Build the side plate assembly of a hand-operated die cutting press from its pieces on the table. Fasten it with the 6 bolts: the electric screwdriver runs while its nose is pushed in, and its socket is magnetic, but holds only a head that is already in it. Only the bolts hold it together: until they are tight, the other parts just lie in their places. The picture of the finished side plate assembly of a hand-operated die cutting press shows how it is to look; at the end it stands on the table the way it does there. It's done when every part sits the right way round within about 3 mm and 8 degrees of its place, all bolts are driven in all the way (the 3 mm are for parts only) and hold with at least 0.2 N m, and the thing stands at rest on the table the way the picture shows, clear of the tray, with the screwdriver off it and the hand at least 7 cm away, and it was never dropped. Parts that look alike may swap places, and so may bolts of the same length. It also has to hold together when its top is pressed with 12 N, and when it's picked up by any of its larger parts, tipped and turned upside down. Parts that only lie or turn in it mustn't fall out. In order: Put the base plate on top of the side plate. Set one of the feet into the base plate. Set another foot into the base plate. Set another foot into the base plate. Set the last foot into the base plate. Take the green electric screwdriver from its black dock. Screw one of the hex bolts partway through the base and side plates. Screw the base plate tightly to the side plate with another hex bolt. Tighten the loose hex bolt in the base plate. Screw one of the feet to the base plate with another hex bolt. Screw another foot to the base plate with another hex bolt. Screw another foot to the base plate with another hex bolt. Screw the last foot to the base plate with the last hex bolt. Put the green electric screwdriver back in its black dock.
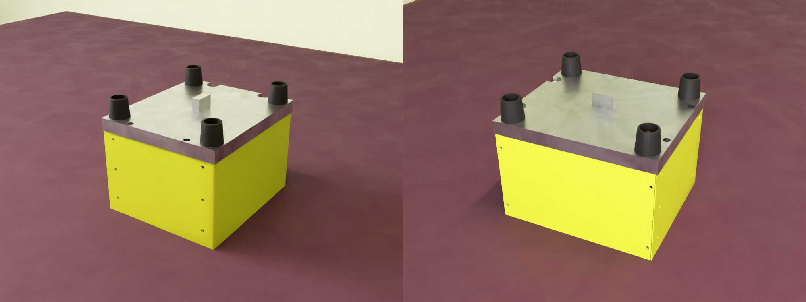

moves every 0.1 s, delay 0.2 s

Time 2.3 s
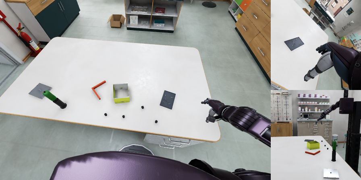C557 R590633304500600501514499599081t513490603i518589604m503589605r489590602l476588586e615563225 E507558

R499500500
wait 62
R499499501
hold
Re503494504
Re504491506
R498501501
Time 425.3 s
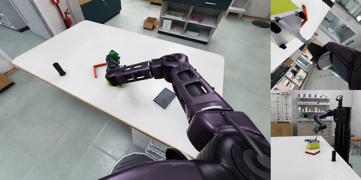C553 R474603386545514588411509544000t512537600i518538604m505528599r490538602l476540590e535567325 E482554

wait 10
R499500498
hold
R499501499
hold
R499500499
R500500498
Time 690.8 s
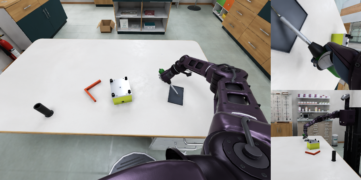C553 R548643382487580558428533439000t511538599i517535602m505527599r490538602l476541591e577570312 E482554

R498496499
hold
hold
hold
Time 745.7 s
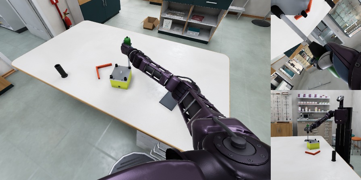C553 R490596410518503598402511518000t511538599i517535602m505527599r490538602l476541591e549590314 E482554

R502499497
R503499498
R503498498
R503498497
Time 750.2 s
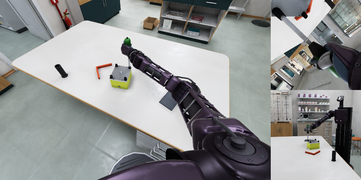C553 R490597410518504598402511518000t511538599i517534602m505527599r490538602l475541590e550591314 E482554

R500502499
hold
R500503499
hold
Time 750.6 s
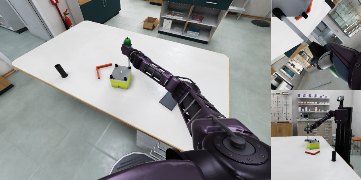C553 R490597410518504598402511518000t511538599i517534602m505527599r490538602l475541590e550591314 E482554

hold
hold
hold
hold
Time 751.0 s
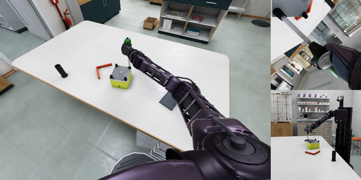C553 R491597410518504598402510518000t511538599i517534602m505527599r490538602l475541590e550591314 E482554

hold
hold
hold
R499503499
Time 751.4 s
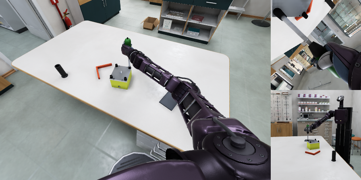C553 R491597410518504598402510518000t511538599i517534602m505527599r490538602l475541590e550591314 E482554

hold
R499502499
R499502500
hold
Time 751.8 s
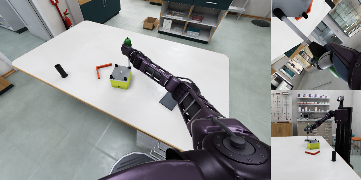C553 R490597410518504598402510518000t511538599i517534602m505527599r490538602l475541590e550591314 E482554

R499503499
hold
hold
hold
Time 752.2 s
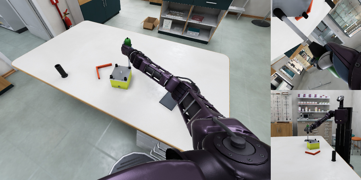C553 R490597410518504598402511518000t511538599i517534602m505527599r490538602l475541590e550591314 E482554

hold
hold
hold
R499503499
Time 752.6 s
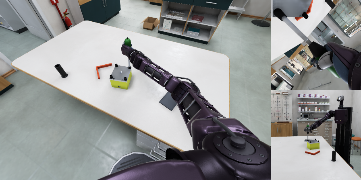C553 R490598410518504598402511518000t511538599i517534602m505527599r490538602l475541590e550591314 E482554

hold
hold
hold
hold
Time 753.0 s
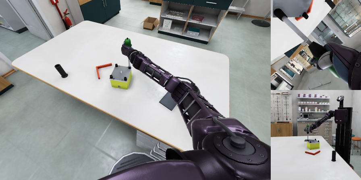C553 R490598410518504598402511518000t511538599i517534602m505527599r490538602l475541590e549591314 E482554

hold
hold
hold
hold
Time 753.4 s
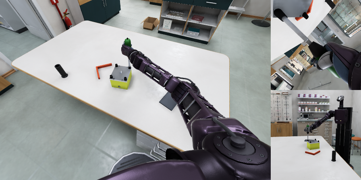C553 R490598410518504598402511518000t511538599i517534602m505527599r490538602l475541590e549591314 E482554

hold
hold
hold
hold
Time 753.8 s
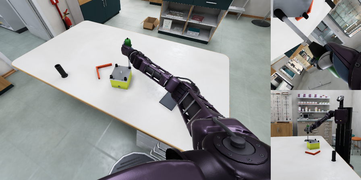C553 R490598410518504598402511518000t511538599i517534602m505527599r490538602l475541590e549591314 E482554

hold
R499503498
hold
hold
hold
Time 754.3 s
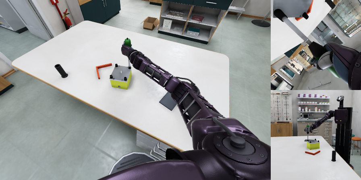C553 R490598410518504598402511518000t511538599i517534602m505527599r490538602l475541590e549591314 E482554

hold
hold
hold
hold
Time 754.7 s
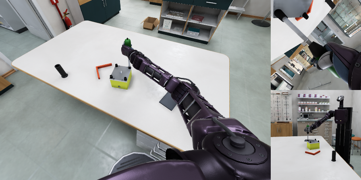C553 R490598410518504598402511518000t511538599i517534602m505527599r490538602l475541590e549591314 E482554

hold
R500503499
hold
hold
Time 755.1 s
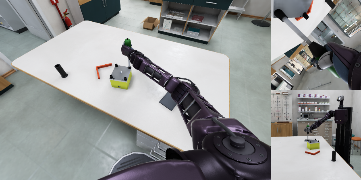C553 R490598410518504598402511518000t511538599i517534602m505527599r490538602l475541590e550591314 E482554

R499502499
hold
hold
hold
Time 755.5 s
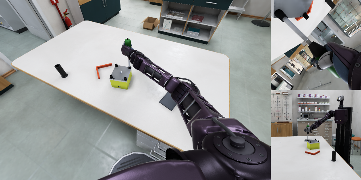C553 R491598410518504598402510518000t511538599i517534602m505527599r490538602l475541590e550591314 E482554

R499503499
hold
hold
R499503499
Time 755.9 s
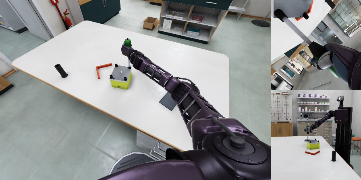C553 R491598410518504598402510518000t511538599i517534602m505527599r490538602l475541590e549591314 E482554

hold
hold
hold
hold
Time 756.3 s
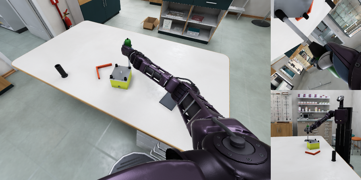C553 R491598410518504598402510518000t511538599i517534602m505527599r490538602l475541590e549591314 E482554

hold
R499503499500501500500
hold
hold
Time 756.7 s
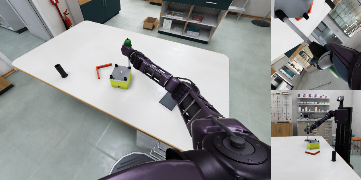C553 R491598410518504598402511518000t511538599i517534602m505527599r490538602l475541590e549591314 E482554

hold
R498503498
hold
hold
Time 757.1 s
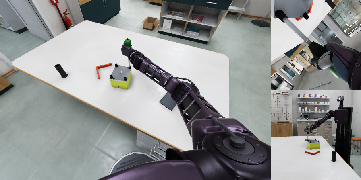C553 R491598410519504598402511518000t511538599i517534602m505527599r490538602l475541590e549591314 E482554

R499503499
hold
hold
hold
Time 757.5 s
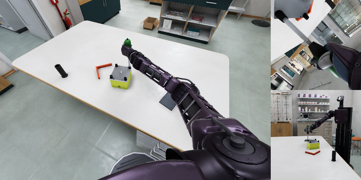C553 R490598410519504598402511518000t511538599i517534602m505527599r490538602l475541590e549592314 E482554

Rl500497499
hold
R499503499
hold
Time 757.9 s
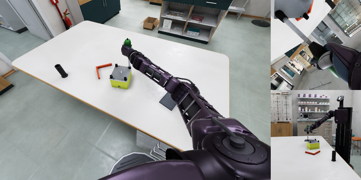C553 R490598410519504598402511518000t511538599i517534602m505527599r490538602l475541590e549591314 E482554

hold
hold
hold
hold
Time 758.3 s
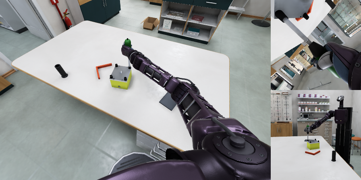C553 R491598410519504598402511518000t511538599i517534602m505527599r490538602l476540590e549592314 E482554

R499502499t508517492i498480486m500501500
R499500499t507510497i498483489m500502501l499498500
R499500499500500500500t506503500i499488493m499504503l500499500
R499501499498500501500t505500502i499491495m499505504
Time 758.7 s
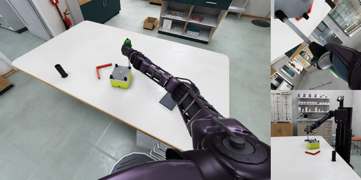C553 R491598410519504598402511518000t511538599i517535602m505528599r490538602l475541590e549591314 E482554

R499502499497500501500t505499502i499493496m499506504l501499500
R499502499497500501500t504498502i499493497
R498503498497500501500t503497502i499493497m499507504
R498503498496500501500t502496502i498493497m499507504l502499500
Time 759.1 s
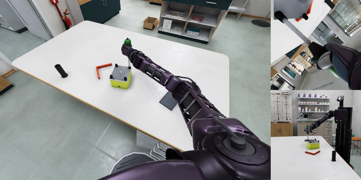C553 R491598410519508598402510518000t513537600i519539604m505528599r490538602l475542591e550590315 E482554

R498503498496500501500t501496503i497493497l503499500
R498502498496500501500t501496503i498493497
R498502498496500501500t501496503
Ri499493497m499506504l501499500
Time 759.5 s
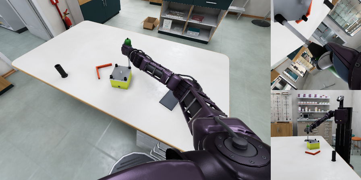C553 R490599410518512598402510517000t514533602i518541605m504529600r490538602l476542592e551588316 E482554

hold
R499502498t500504499i500495498
hold
Rt500505499
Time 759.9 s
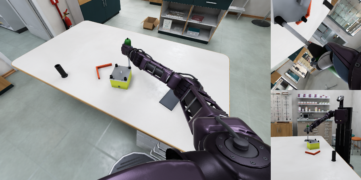C553 R490599410518514597402510517000t514527604i517539604m503535604r490538602l476542592e551587316 E482554

hold
hold
Rt501515495i499487494m501497499
Rt503530486i498480488m501493496l501498499
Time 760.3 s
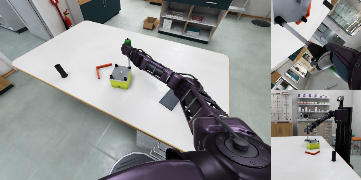C553 R490599410518514597402510517000t513528604i517539604m503535604r490538602l476542592e551587316 E482554

Rt505538476i497474482m501490493
Rt505534479l501498499
Ri497473481
Rt505530482m501493495
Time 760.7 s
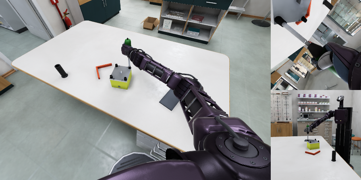C553 R490599410518515597402510517000t513534601i517538604m504532602r490538602l476540591e551587316 E482554

Rt505531482i496472480
hold
hold
Rt505530482
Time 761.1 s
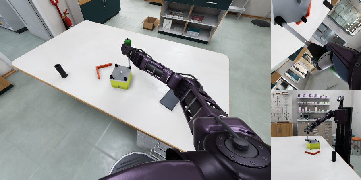C553 R490599410518515597402510517000t513535601i518538604m504532602r490538602l476540591e551587316 E482554

Rl500498500
hold
hold
Rl501497499
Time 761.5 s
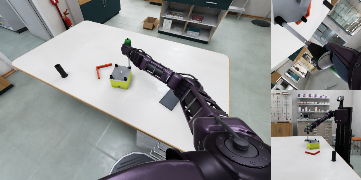C553 R490599410518515597402510517000t513535601i518538604m504532602r490538602l476540592e551587316 E482554

hold
hold
hold
Rt505530483
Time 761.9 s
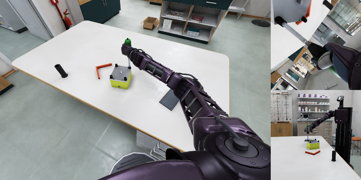C553 R490599410518515597402510517000t513535601i518538604m504532602r490538602l476540591e551587316 E482554

Rl501497499
Ri496471479
hold
hold
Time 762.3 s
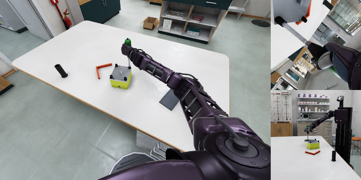C553 R490599410518515597402510517000t513534601i518538604m504532602r490538602l476540591e551587316 E482554

Rt505530483
hold
hold
hold
hold
hold
Rt505529484
hold
hold
hold
hold
hold
hold
hold
hold
Ri496471478
hold
hold
hold
hold
hold
Rl501497499
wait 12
Rl500496499
hold
hold
hold
Ri496472479
Rl501496498
hold
Rt505530483
hold
Rl499498499
hold
hold
hold
hold
Rl498498500
Rt506530483
hold
hold
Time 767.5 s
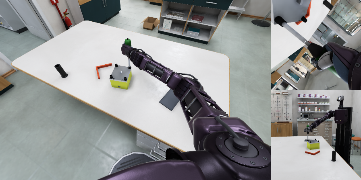C553 R490599410518515597402510517000t513534601i518538604m504532602r490538602l476540591e551587316 E482554

R499500499
R499499499
R499498499
R499496498
R500493498
R503491496
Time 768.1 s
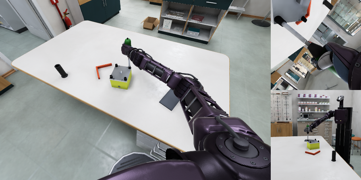C553 R490599410518515597402510517000t513534601i518538604m504532602r490538602l476540591e551587316 E482554

R508490492
R514495489i496471478
R520498487
R526502484
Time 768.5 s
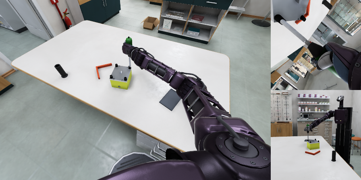C553 R494596407518514597402510517000t513534601i518538604m504532602r490538602l476540591e556586315 E482554

R531505480500499500500
R535508477
R539509475500499500500
R540509475
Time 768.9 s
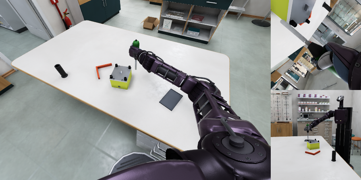C553 R506599400517514597402510516000t513534601i518538604m504532602r490538602l476540591e569587309 E482554

R541510474500499499500
R540510475
R541510476499499500500
R540510476499499500500
